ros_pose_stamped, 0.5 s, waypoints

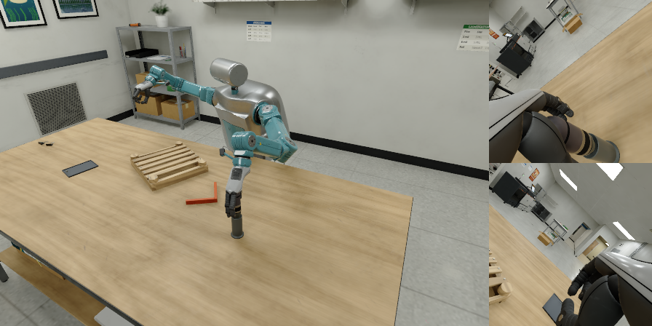R 573 -320 263, 40 14 -90, 85 31 43, 1, tips 18 35 106, 19 58 107, 6 44 74. L 635 582 134, -6 -1 -100, -82 -58 5, 84, tips 15 3 124, 24 -96 125, 7 -97 125. Base. Camera 1131 1242 761, -55 -67 -49, -77 64 -2
right_pose: {position: {x: 0.5728, y: -0.3199, z: 0.2628}, orientation: {x: 0.561, y: 0.799, z: 0.179, w: 0.126}}
right_gripper: {position: 0.0006}
right_thumb: {thumb_x: 0.0177, thumb_y: 0.0354, thumb_z: 0.1061}
right_index: {index_x: 0.0186, index_y: 0.0584, index_z: 0.1075}
right_middle: {middle_x: 0.0065, middle_y: 0.0436, middle_z: 0.0741}
left_pose: {position: {x: 0.6349, y: 0.5823, z: 0.1338}, orientation: {x: 0.888, y: -0.460, z: -0.022, w: 0.018}}
left_gripper: {position: 0.0840}
left_thumb: {thumb_x: 0.0148, thumb_y: 0.0028, thumb_z: 0.1241}
left_index: {index_x: 0.0241, index_y: -0.0956, index_z: 0.1252}
left_middle: {middle_x: 0.0065, middle_y: -0.0966, middle_z: 0.1252}
base: {forward: 0.0000, left: 0.0000, turn_left: 0.000}

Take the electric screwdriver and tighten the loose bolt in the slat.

right_pose: {position: {x: 0.5729, y: -0.3202, z: 0.2626}, orientation: {x: 0.561, y: 0.799, z: 0.179, w: 0.126}}
right_gripper: {position: 0.0000}
right_index: {index_x: 0.0186, index_y: 0.0584, index_z: 0.1074}
right_middle: {middle_x: 0.0064, middle_y: 0.0440, middle_z: 0.0743}
left_pose: {position: {x: 0.6353, y: 0.5823, z: 0.1267}, orientation: {x: 0.887, y: -0.460, z: -0.022, w: 0.018}}
left_gripper: {position: 0.0841}
left_index: {index_x: 0.0241, index_y: -0.0958, index_z: 0.1252}
left_middle: {middle_x: 0.0065, middle_y: -0.0968, middle_z: 0.1252}
base: {forward: 0.0002, left: -0.0004, turn_left: 0.000}
